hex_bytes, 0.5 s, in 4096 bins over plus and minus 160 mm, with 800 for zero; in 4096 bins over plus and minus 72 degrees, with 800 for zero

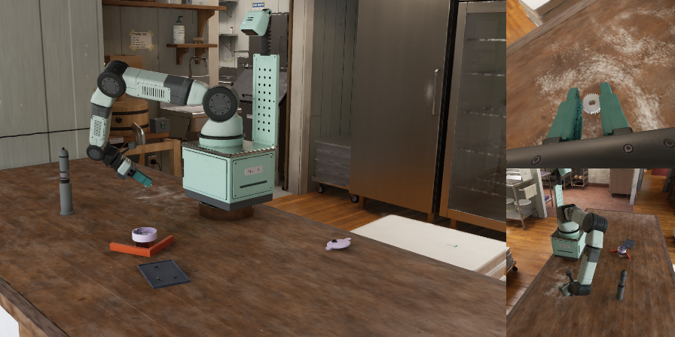R -398 552 2121, 78 61 16, 20 0 -98, 25. Camera 597, 0 23 97, 100 -1 0

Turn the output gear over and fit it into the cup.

86DD4B6A67826F8874C2D
